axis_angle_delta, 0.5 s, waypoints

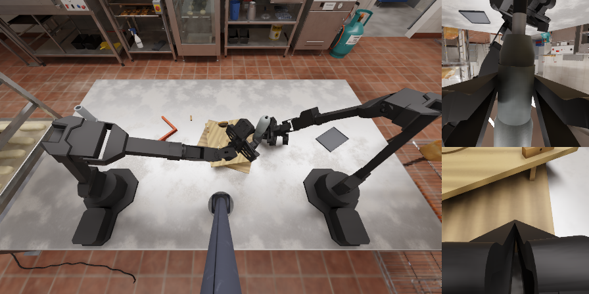R 343 -179 779, 17 73 -67, 97 -23 -1, 0. L 230 -143 953, 57 -79 -22, 82 57 5, 29. Head 0 60. Camera -93 0 1412, 50 0 -87, 0 -100 0

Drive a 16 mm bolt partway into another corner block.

right position: 0.0 0.0 0.0
left position: 0.0 0.0 -0.4; rotation: 0.86 -0.50 -0.08 0.1; gripper: 1.9
